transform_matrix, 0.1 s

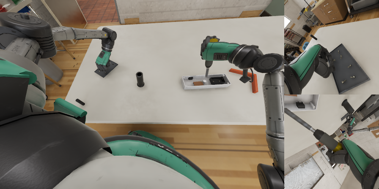R 602 -41 229, 94 33 -2, -30 85 -43, 0, tips 36 63 103, 20 36 70, 6 35 70, -9 31 65, -22 31 62. L 428 487 19, -3 1 -100, 97 -24 -3, 0, tips 17 -39 106, 19 -52 108, 6 -44 70, -10 -40 63, -22 -40 57. Base. Head 26 54. Camera 126 32 498, 41 25 -88, 43 -90 -6
right matrix: 0.126 -0.304 0.944 0.602 -0.407 0.852 0.329 -0.041 -0.905 -0.426 -0.016 0.229; gripper: 0.000; thumb: 0.036 0.063 0.103; index: 0.020 0.036 0.070; middle: 0.006 0.035 0.070; ring: -0.009 0.031 0.065; little: -0.022 0.031 0.062
left matrix: 0.241 0.970 -0.033 0.428 0.970 -0.241 0.011 0.487 0.003 -0.034 -0.999 0.019; gripper: 0.000; thumb: 0.017 -0.039 0.106; index: 0.019 -0.052 0.108; middle: 0.006 -0.044 0.070; ring: -0.010 -0.040 0.063; little: -0.022 -0.040 0.057
base: 0.000 0.000 0.000
head: 0.446 0.941

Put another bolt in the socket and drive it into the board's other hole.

right matrix: 0.121 -0.306 0.944 0.602 -0.410 0.851 0.329 -0.041 -0.904 -0.427 -0.022 0.229; thumb: 0.035 0.065 0.101; index: 0.021 0.043 0.056; middle: 0.005 0.044 0.058; ring: -0.010 0.042 0.055; little: -0.023 0.040 0.049
left matrix: 0.241 0.970 -0.034 0.428 0.970 -0.241 0.011 0.487 0.002 -0.036 -0.999 0.021; thumb: 0.018 -0.041 0.105; index: 0.019 -0.050 0.107; middle: 0.006 -0.044 0.071; ring: -0.010 -0.040 0.062; little: -0.021 -0.039 0.057
